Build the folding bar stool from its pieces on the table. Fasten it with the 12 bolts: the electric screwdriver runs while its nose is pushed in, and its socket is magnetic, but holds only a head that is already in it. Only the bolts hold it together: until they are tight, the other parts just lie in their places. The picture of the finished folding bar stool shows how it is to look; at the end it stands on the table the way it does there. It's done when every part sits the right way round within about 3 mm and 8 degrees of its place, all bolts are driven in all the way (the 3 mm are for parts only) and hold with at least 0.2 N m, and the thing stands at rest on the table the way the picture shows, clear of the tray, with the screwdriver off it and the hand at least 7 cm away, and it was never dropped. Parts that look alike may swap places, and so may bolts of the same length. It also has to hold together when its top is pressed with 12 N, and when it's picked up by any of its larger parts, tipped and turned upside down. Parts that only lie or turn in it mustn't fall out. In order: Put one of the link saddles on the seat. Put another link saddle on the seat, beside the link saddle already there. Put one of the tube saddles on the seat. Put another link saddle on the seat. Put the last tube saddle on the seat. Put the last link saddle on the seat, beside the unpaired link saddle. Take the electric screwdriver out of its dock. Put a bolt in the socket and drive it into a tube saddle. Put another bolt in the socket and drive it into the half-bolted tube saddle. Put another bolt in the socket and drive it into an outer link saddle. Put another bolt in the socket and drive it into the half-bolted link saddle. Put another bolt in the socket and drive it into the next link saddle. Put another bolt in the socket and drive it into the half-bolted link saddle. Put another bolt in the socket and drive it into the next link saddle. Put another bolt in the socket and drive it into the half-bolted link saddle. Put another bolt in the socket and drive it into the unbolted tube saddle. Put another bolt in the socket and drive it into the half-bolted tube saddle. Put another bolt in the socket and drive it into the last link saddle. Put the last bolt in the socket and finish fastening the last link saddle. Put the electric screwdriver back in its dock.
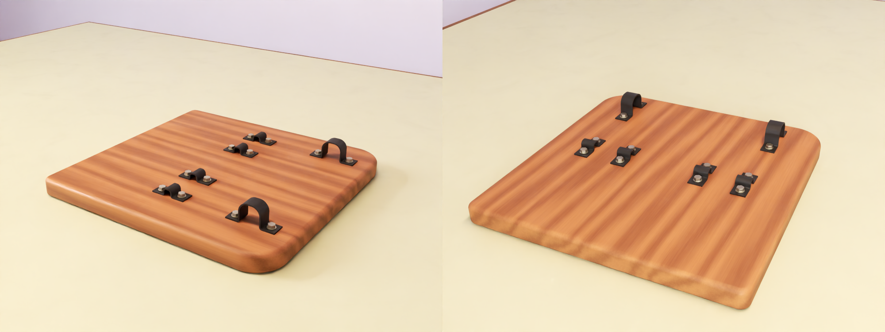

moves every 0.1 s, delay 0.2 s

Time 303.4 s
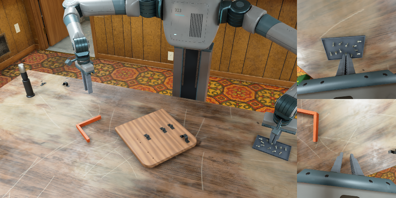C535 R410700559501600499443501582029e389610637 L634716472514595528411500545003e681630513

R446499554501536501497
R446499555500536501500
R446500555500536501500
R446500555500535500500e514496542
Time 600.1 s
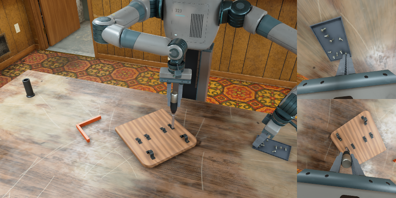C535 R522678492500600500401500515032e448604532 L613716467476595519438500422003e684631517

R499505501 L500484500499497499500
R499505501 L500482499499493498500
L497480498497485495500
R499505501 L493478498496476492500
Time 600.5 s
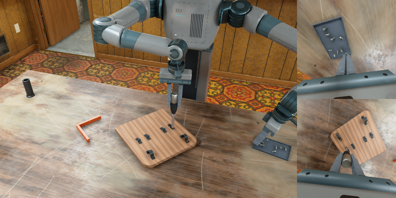C535 R522679492499600500401499515032e448605532 L613712468476595518439500421003e685630517

L487479499495468489500
R499505501 L482480501495462488500
L478483502496459486500e487498485
R499505502 L476487502497458486500
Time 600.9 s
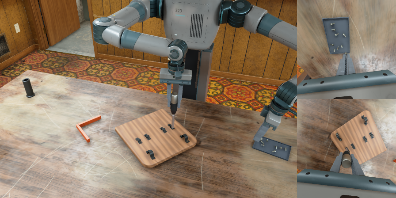C535 R522679492499600500401499515032e448605532 L611707467481598509460501408003e687628518

L475490502499458485500
R499506501 L474492503501458485500
L474493503503458484500
L475495505504457484500
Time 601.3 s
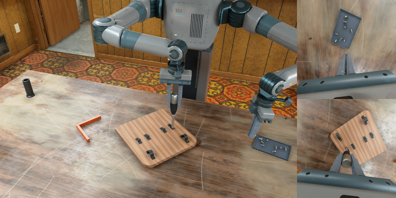C535 R522679492500600500401500515032e448605532 L604703467494600500502501400003e682628513

L476496505505457485500
L477496506507457486500
L477496506509458487500
L478496506510458488500e457506477
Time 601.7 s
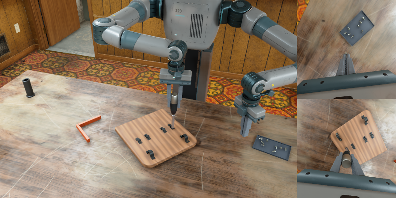C535 R522680492500600500401500515032e448606532 L598702468507600504540501408003e669631503

L478496507511458489500e461498478
L478497508512458490500e466494481
L478497508513458492500
L477497508514458493500
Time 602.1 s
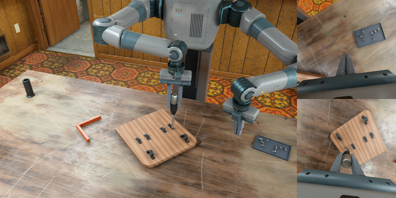C535 R522680492500600500401500515032e448606532 L591701470515597519575501434003e657633496

L477497509514458495500
L477496509515458497500
L477496510515458499500
L477497510515457501500
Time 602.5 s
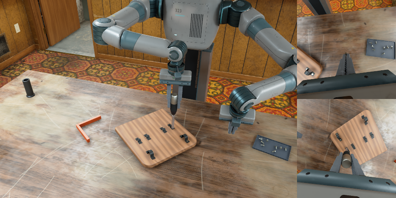C535 R522680492500600500401500515032e448606532 L584700472509591540598500478003e649633493

L478497510515457502500
L479498509515457504500e518511512
L480498508515458506500
L480498507514458508500e531516522
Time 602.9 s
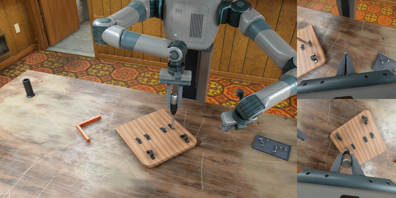C535 R522680492500600500401500515032e448606532 L578700475491585552599500517003e650637494

L481498506513458509500
L482498505512457510500
L483498504511457512500
L484499504510457513500
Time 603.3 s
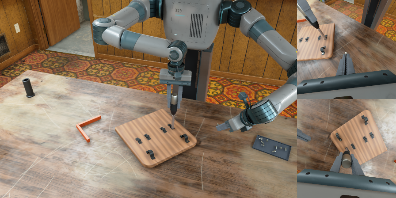C535 R522680492500600500401500515032e448606532 L571700477459574553579500562003e659641500

L486499504508458514500
L488499504507458515500
L490499503504461514500
L492500503503467512500
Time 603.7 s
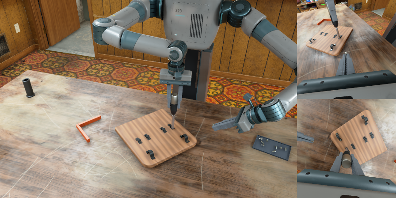C535 R522680492499600500401499515032e448606532 L567700479430562535544499590003e673645512

L493499502501476509500
hold
L496498501500493503500
hold
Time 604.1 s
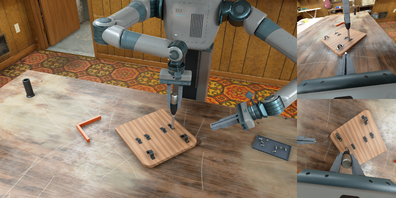C535 R522680492499600500401499515032e448606532 L564700479415552511512499599003e685645523

hold
hold
hold
hold
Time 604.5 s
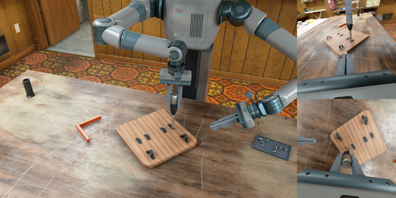C535 R522680492500600500401500515032e448606532 L564700479414551508508499600003e686645525

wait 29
R500501502
R500498501
R500492501
R500484501
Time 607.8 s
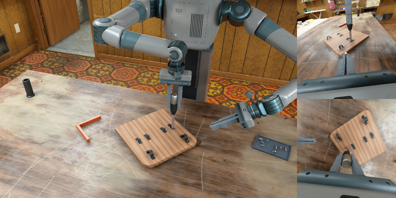C535 R522680492500600500401500515032e448606532 L564700479414551508509499600003e686645525

R500476502
R500467502
R500467503
R499473502
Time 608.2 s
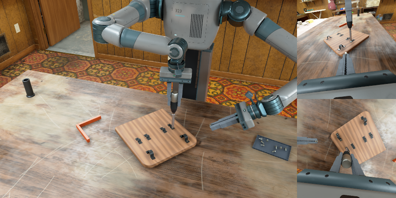C535 R522676492499600500401499515032e448604532 L564700479414551508509499600003e686645525

R499480502
hold
hold
hold
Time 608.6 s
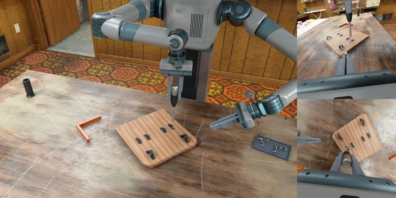C535 R522668493499600500401499515032e448599533 L564700479414551508509499600003e686645525

hold
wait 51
R503496500
R511492498500502500500
R524485494500504500500
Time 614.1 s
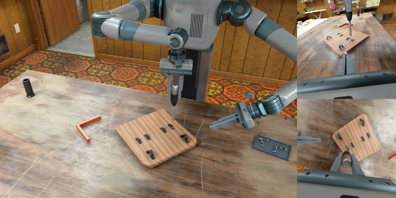C535 R523668493499600500401499515032e448598533 L564700479414551508509499600003e686645525

R539478489500508500500
R551473484500510500500 L500499501
R559471482499512500500
R563474481499513500500
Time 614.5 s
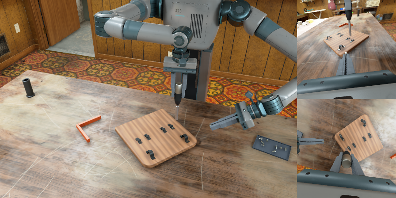C535 R528665491500600500402500518032e453596530 L563700479414551508509499600003e686645525

R563478480499514500500
R560485481499514499500
R552494484499512499500
R542501488499510499500 L499499501
